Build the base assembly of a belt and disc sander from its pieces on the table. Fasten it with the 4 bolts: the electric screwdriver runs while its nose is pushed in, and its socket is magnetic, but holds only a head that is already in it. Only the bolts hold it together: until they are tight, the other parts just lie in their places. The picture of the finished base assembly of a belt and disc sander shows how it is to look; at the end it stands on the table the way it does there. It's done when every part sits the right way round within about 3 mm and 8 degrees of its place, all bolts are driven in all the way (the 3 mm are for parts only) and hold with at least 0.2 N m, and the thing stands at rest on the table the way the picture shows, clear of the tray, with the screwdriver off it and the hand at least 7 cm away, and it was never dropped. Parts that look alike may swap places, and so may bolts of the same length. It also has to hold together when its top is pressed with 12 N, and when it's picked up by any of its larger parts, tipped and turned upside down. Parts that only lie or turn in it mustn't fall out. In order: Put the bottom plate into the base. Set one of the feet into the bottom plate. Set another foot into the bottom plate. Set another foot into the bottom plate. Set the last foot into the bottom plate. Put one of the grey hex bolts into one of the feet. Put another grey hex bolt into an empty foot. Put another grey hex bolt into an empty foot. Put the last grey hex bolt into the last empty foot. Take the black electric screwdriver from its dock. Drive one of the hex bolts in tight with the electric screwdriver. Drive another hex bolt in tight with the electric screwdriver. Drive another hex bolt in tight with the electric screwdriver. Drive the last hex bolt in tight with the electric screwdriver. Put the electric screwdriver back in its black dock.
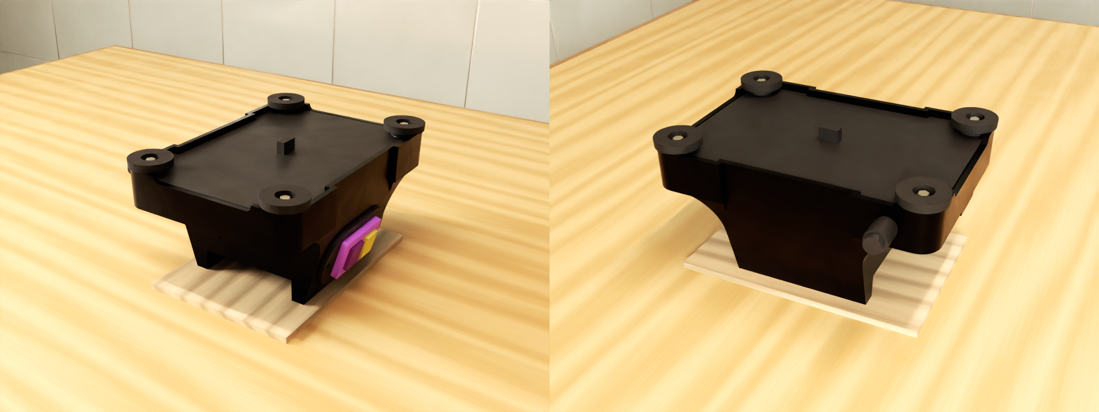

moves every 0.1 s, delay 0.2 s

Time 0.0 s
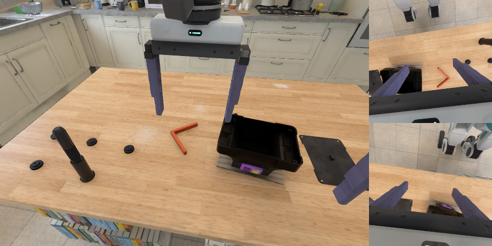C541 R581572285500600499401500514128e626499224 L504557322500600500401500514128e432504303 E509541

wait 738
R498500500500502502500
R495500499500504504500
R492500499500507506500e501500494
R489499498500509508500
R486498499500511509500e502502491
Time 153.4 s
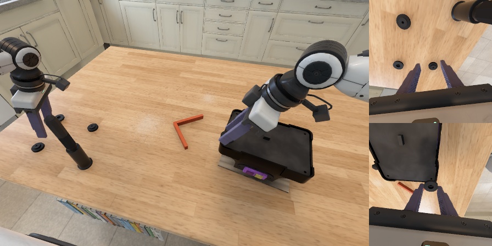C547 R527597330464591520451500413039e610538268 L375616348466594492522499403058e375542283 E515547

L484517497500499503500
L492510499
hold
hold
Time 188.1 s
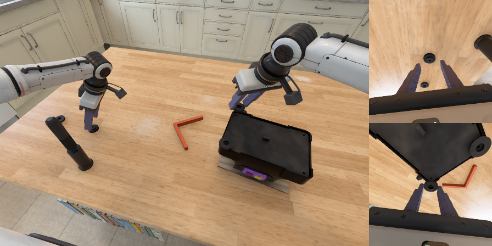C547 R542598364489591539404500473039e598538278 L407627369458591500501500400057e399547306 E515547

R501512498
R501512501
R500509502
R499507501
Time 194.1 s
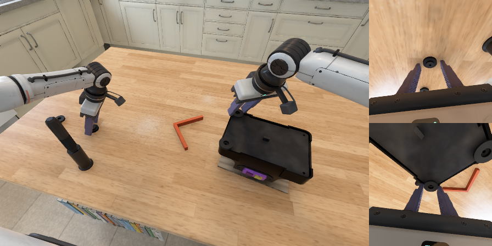C547 R543604363489591539404500473039e598541278 L404635370458591500501500400057e400550306 E515547

L500500500500500500460
L500500500500500500460
hold
L500500500500500500460
L500500500500500500490
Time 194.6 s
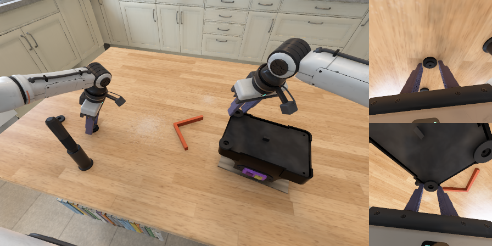C547 R543604363489591539404500473039e598541278 L404635370458591500501500400039e400550306 E515547

L500500500500500500490
L500500500500500500490
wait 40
R500500500500500500515
hold
hold
hold
L500499500
R500494499 L500493500
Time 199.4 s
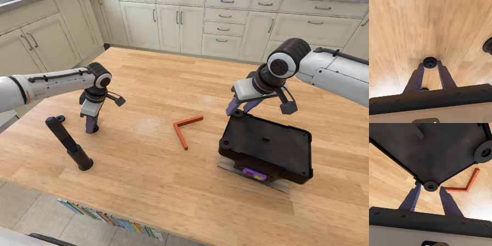C547 R543604363489591539404500473054e598541278 L404635370458591500501500400039e400550306 E515547

R501486497 L501485500
R498479495499500504500 L509475497501500497500
R493477494498501510500 L518469494500499493500
R487478493497502517500 L529467491500499486500
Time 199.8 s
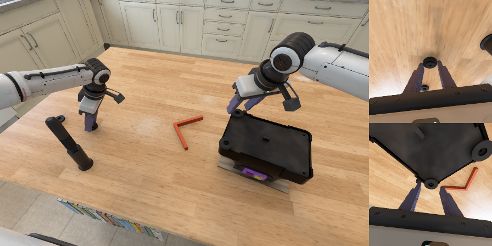C547 R542599362487591539404498473054e599539277 L405629369459591501501501400039e398548305 E515547

R483481493496502521505 L538469488501499479500
R480482494495502524500e510509492 L542471487501499475500
R479482494495502525500 L543475488501498473500e480493484
R479483494496502525500 L544477489501498472500
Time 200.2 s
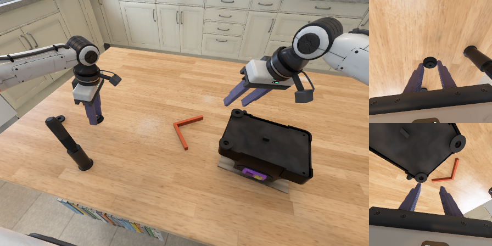C547 R535590359462586534408468477056e604541274 L420615365486599502503503400039e390543300 E515547

R478484494496502524500 L544476489501499472500
R478484494495502524500 L544477489501499473500
R477484495495501525500 L544478489501499473500
R477484496496502525500 L544478489501499472500
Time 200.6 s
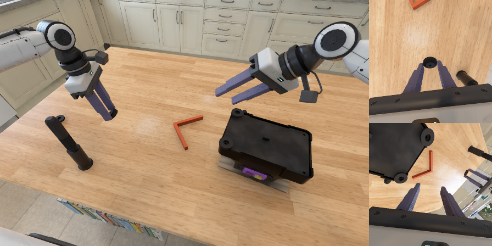C547 R526582356434569530425436483059e607549270 L439604360525597505506504400039e383542293 E515547

R477484495496502525503 L543477489501498472500
R477485495495502524500 L542476489501498473500
R477486495495502524500 L542475490502499473500
R478487496496502523500 L543474490502499473500
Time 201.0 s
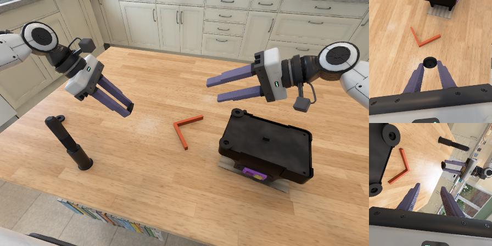C547 R516575354414542528454412491059e606560267 L458594356561579508510503400039e377544286 E515547

R479490496497502520495e492525494 L544473489502498472500
R481494496498501513500 L545473489501498473500e497506494
R484498497499500507500 L545473490501499474500
R490499499500500503505 L543476492501499479500
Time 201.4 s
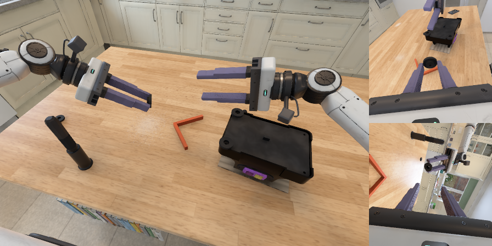C547 R507571352406519529480402497062e602570265 L477582351587549512513501401039e375546282 E515547

L540482493501499485500
L531487496501499492500
L521493499501500496500
L511497500
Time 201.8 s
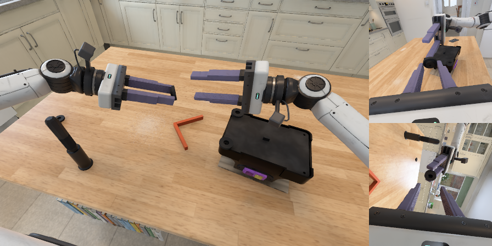C547 R504571352406516529483402497057e601572265 L493574348595527514514500401039e378551284 E515547

L503499501500500500500
hold
hold
hold
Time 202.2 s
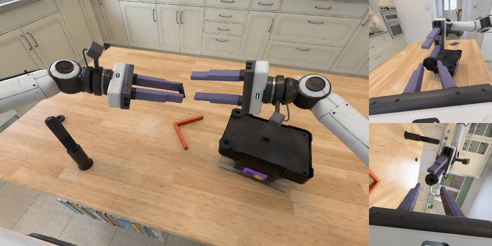C547 R504571352406516529482402497057e601572265 L496573348596526513514500401039e379552286 E515547

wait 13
R496501499
R490502498
R487502497
R487502497
R489502498
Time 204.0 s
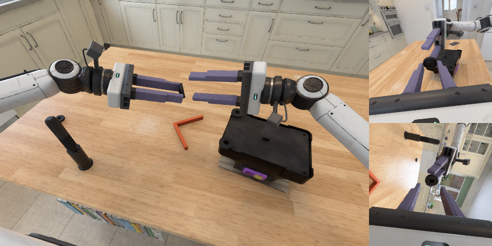C547 R502571351406516529482402497057e600572266 L496573348596526513514500401039e379552286 E515547

R492502499
hold
R499500500
R500500500500500500460
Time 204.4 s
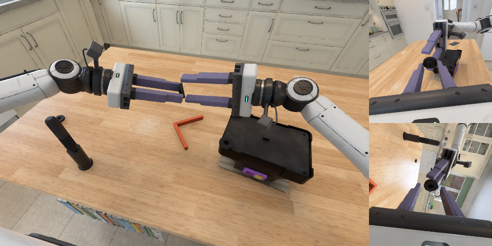C547 R497572350406516529482402497057e599573266 L496573348596526513514500401039e379552286 E515547

R500500500500500500460
R500500500500500500460
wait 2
R500500500500500500490
R500500500500500500490
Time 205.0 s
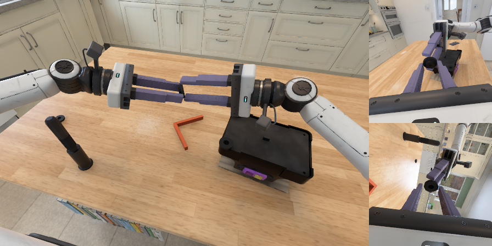C547 R497572350406516529482402497039e599573266 L496573348596526513514500401039e379552286 E515547

R500500500500500500490
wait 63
L500500500500500500517
hold
hold
hold
hold
hold
R503499501 L497501500
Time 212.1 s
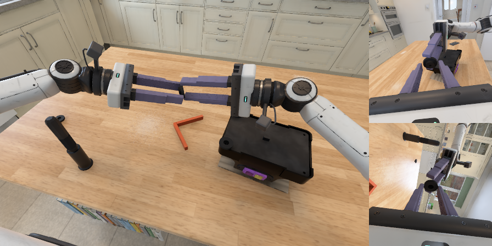C547 R497572350406516529482402497039e599573266 L496573348596526513514500401056e379552286 E515547

R510498502 L489502499
R521497500500500499500 L479505500502500501500
R532499495501500495500 L468510505506500504500
R541501489502499489500 L463515512511501508500
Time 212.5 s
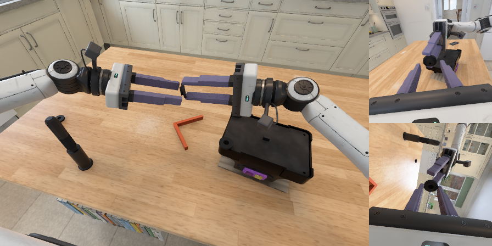C547 R500571351406516529482402497039e601572265 L493574348596526513514501401056e377551283 E515547

R545505482504498482500e533474484 L465517518516501513500
R545510478504497477500 L469518521519502517500e497490499
R544512475504497474500 L469518522520503519500
R543512474505497473500 L467518523519503520500
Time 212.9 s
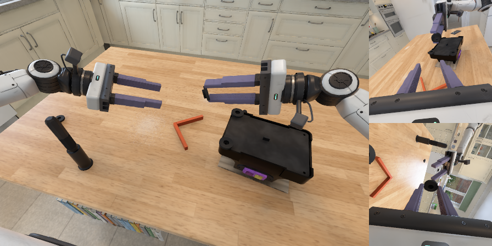C547 R518572345410534529463407492039e614562258 L478580354591537519511521403056e374548280 E515547

R542512473505498473500 L464519522517503521500
R542512473504498474500 L461518523517504522500
R542512473504497474500e516475479 L458517522516505523500
R542512473504497473500 L455518520514505523505
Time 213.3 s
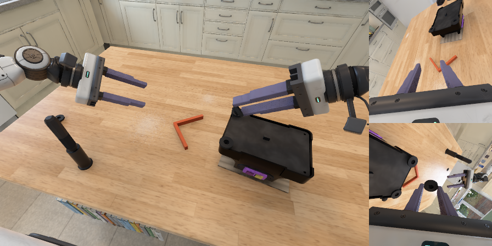C547 R537577334429564531430430484039e624550249 L463588363578557527495548413056e374545280 E515547

R543513472504497473500 L451518519513505523500
R544516472504498474500 L448519517511506524500
R544517472505498474500 L446518516510506525500
R542519473504498476500 L445518514509506525497
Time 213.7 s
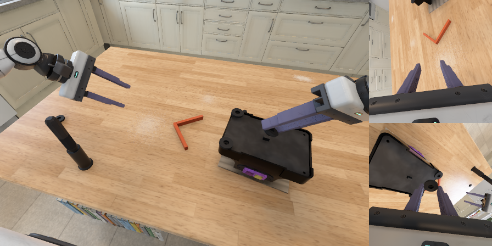C547 R557583322458584534410464477039e630543238 L443596372557574535469559426059e373544280 E515547

R537521476503498480500 L443518511507506525500
R528523481502498486500 L442518508505506525500
R516521489501499493500 L442517506503506524500
R507515495 L443517504502506524500
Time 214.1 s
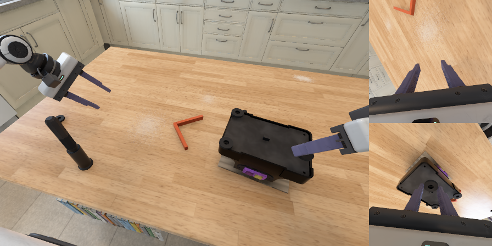C547 R574592311486591539404496473039e633542227 L418604377530586540441550437058e373543279 E515547

R502507499 L442517501500506524500
R500502500 L443517499499505523500
L444518499498505522500
L447520499498504520500
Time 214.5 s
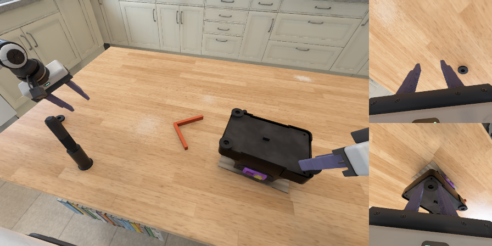C547 R577597310489591540404500473039e634543225 L393611377502592539421526444058e373543278 E515547

L454522501498503515500e503502504
L464521504499502509500
L477518506499501505500
L489514504
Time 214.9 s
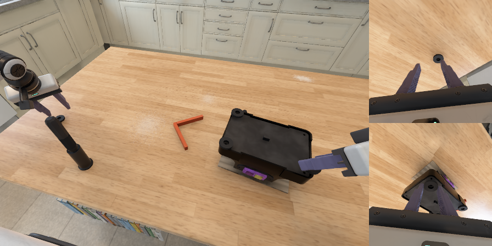C547 R577598309489591540404500472039e634543225 L371621377481591537414503449058e374546280 E515547

L497506503
hold
hold
L500500500
